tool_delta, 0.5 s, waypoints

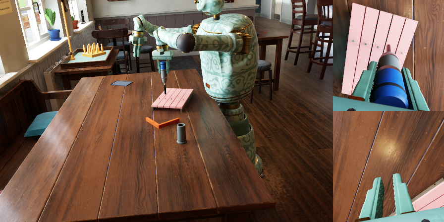R -222 413 1939, -20 98 -7, 76 20 62, 16. L -44 463 1680, 0 100 0, -97 0 26, 35. Base. Camera 683, -2 39 92, 100 6 0

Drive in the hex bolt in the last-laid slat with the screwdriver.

R500500500500499500500 L480510501499500501490 B500500500
